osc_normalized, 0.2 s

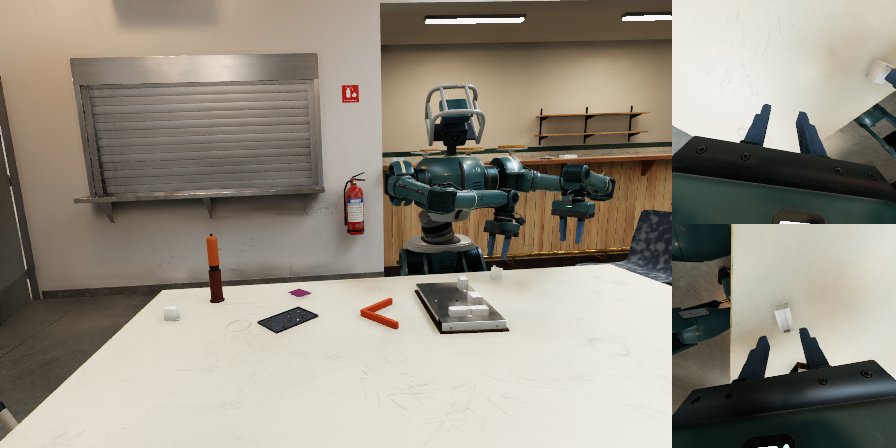R 256 88 89, 12 -20 -97, 86 51 0, 43. L 398 260 170, 0 0 -100, -87 -50 0, 37. Base. Camera 1568 -572 467, -98 6 -18, 7 100 -4

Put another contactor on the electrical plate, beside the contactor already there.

[0.003, 0.000, -0.009, 0.000, 0.000, 0.000, 0.22, 0.000, 0.000, 0.000, 0.000, 0.000, 0.000, 0.34, 0.000, 0.000, 0.000]
